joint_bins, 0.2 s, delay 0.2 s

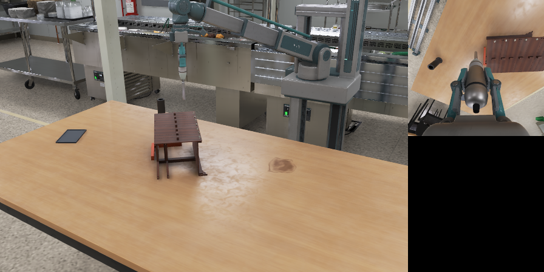R joints 24 111 195 195 0 -111 28, 777 -318 359, 0 0 -100, 78 63 0, 34. Torso joints 555. Base. Camera 2148 689 763, -76 -51 -40, -54 84 -3

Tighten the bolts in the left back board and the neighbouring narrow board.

125 126 128 128 128 130 131 0 128 128 128 128
